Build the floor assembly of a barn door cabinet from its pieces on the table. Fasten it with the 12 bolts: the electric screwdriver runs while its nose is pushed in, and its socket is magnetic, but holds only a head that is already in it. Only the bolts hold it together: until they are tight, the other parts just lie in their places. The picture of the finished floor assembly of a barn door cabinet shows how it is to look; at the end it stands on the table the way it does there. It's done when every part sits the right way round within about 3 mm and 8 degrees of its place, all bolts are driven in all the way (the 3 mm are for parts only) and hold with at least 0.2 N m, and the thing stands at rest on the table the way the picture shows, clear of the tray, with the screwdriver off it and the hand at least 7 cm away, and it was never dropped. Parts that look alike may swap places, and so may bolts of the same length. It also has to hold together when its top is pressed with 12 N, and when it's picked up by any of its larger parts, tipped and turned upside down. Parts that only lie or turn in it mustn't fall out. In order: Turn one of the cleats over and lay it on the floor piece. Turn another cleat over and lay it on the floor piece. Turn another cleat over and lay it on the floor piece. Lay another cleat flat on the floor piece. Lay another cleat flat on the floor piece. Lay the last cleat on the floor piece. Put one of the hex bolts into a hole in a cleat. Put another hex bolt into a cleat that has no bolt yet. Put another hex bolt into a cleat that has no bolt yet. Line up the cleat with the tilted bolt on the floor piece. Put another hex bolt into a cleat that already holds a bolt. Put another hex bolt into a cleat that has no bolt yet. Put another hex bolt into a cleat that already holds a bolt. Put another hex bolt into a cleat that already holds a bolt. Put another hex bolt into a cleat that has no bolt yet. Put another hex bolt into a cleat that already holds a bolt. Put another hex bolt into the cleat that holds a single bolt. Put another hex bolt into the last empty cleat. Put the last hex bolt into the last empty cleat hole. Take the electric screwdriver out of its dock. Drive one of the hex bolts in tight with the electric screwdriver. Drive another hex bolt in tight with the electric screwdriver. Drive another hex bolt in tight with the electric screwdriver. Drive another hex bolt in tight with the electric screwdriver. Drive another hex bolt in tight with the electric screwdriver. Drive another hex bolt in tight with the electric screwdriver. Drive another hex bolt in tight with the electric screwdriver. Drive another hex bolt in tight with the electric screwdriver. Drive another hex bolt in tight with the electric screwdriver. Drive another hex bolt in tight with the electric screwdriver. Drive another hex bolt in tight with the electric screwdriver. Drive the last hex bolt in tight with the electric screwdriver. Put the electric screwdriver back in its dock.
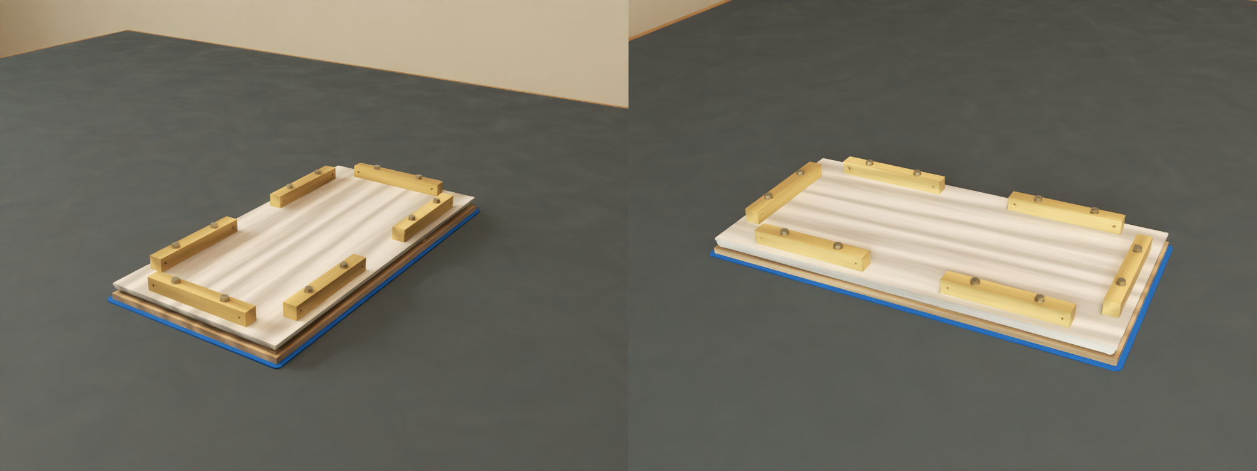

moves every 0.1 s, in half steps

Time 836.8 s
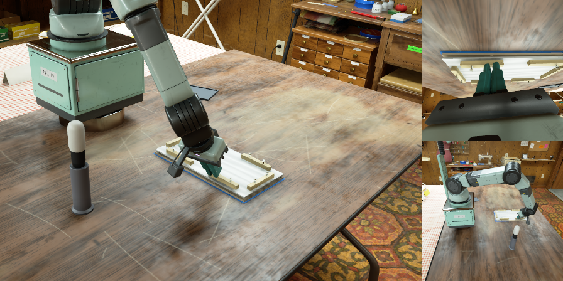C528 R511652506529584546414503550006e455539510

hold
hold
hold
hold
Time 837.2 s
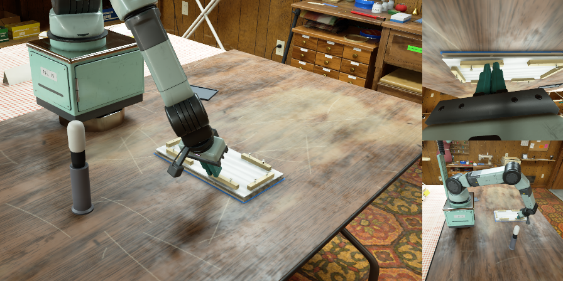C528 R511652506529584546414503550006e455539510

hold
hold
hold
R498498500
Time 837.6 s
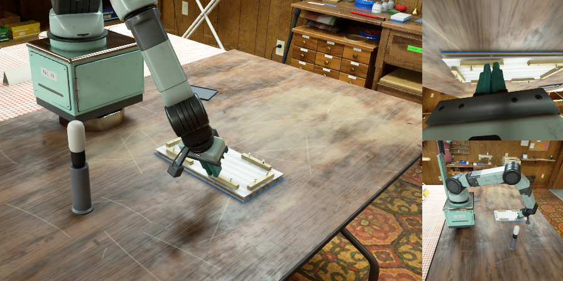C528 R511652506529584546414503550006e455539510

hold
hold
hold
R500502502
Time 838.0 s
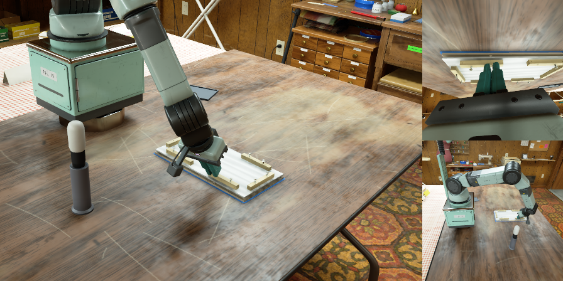C528 R511652506529584546414503550006e454539510

hold
R500504502
hold
R500504498
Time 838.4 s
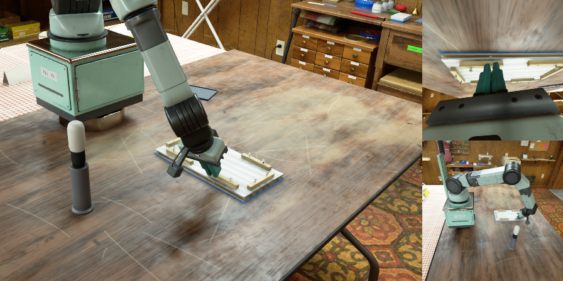C528 R511653507529584546414503550006e455539510

R500504498
R500508500
R500508500
R498508500500500500514
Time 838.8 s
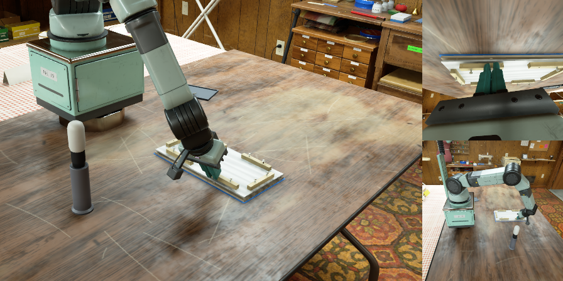C528 R511654506529584546414503550006e455540510

R498506500500500500508
hold
hold
hold
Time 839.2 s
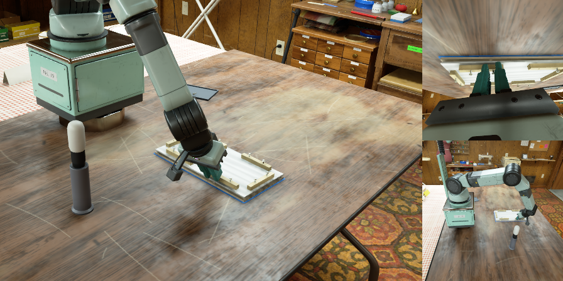C528 R511655506529584546414503550014e455541509

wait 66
R500498500
R500482500
R498462500
R500444510493500505500
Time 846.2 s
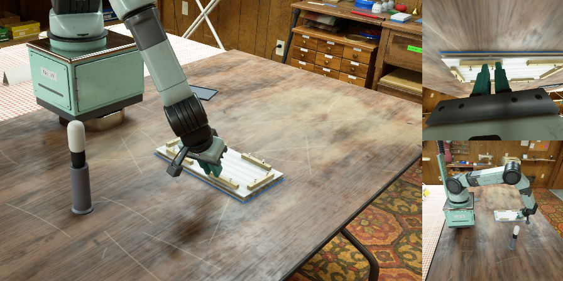C528 R511651506529584546414503550014e454538510

R502438520484500513500
R503440536477498519500
R499450545472498522500
R499464557470498524500
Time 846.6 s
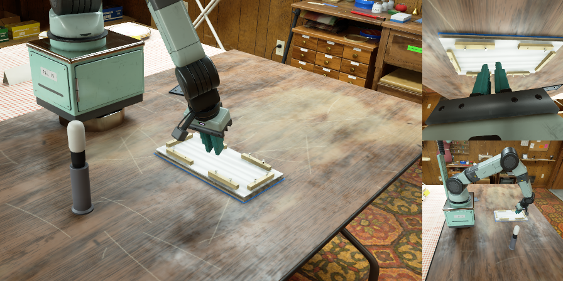C528 R511640512521591536413500550014e460520523

R499472565470498524500
R499482580468498525500
R499488588468498525500
R499494596472498524500
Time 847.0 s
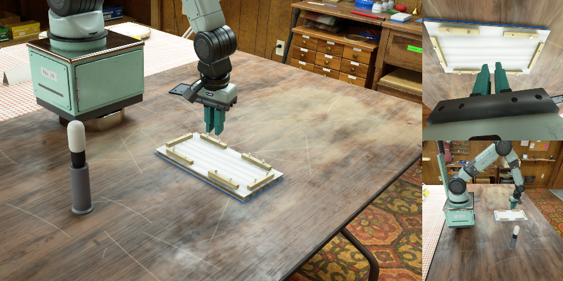C528 R510635529503599512413496549014e473508546

R498498602474498523500
R498504604476498521500e557496646
R502506606479498518503
R499506606483498516500
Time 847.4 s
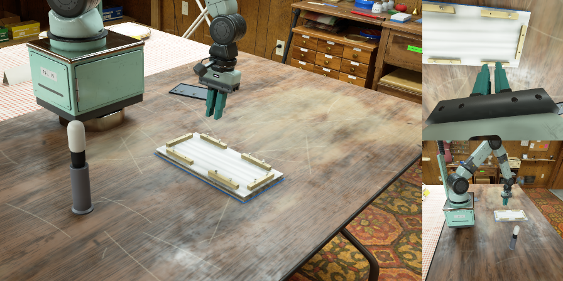C528 R510635550488599495413492549014e483506575

R493504607486498513500
R491504612492498510495
R491502610495500505500
R491500612500500502500
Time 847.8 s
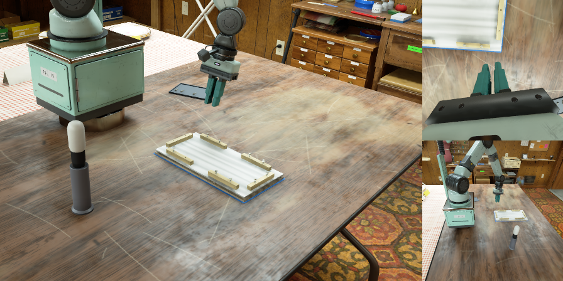C528 R509636570482598488413490549012e485507596

R491496612504500499500
R492494614509500496500e479488549
R491496610513500493500
R489500612518500488500
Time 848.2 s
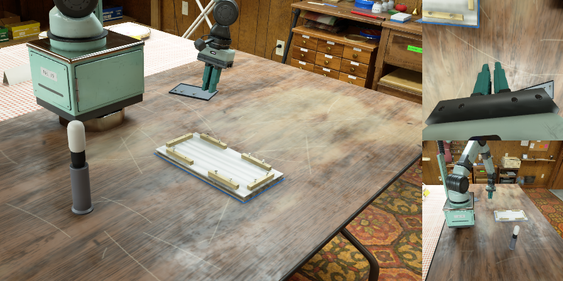C528 R507635593483598491413490549012e480504607

R487502619522500486500
R481498620527502482500
R478494614531502480500
R479496602532502477500
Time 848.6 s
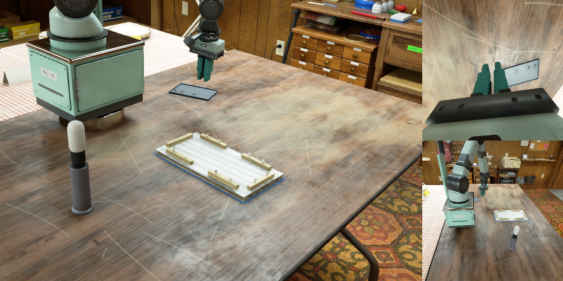C528 R503635620496599510413492548012e477501605

R482504597532500477500
R484510583532500477500
R486516572532502477500
R488524564534502477500
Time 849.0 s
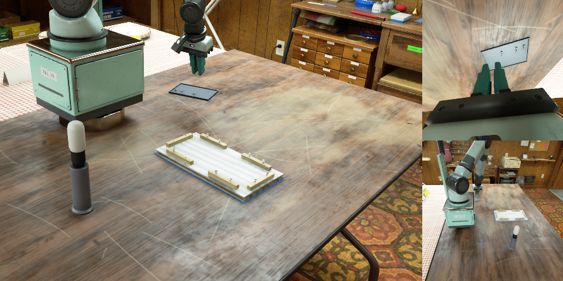C528 R499637636510595529412495547012e484506590

R491532559534502477500
R493540546534502477500e572640398
R494546534532502477500
R498550523527502480500
